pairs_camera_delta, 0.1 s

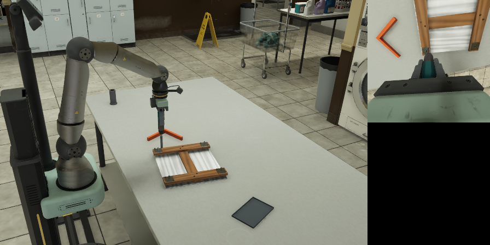R -103 -7 1618, 0 89 45, 25 44 -86, 27. Base. Camera 919, 0 -89 -45

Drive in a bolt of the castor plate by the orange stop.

position x=+0 y=+8 z=+3 rotation rx=+0.0 ry=+0.0 rz=+0.1 grip=-10
